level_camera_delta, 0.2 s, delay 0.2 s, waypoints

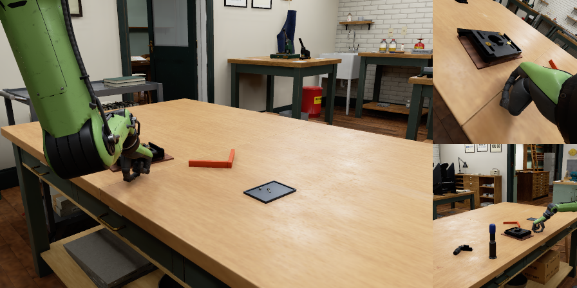R -237 393 947, -13 99 5, 38 1 93, 0, tips 18 41 105, 20 54 107, 7 45 63, -10 43 56. Base. Camera 389, 0 29 96, 100 1 0

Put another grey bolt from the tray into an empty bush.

R500498500500500499501t500502499i500498499m500500501r500500500
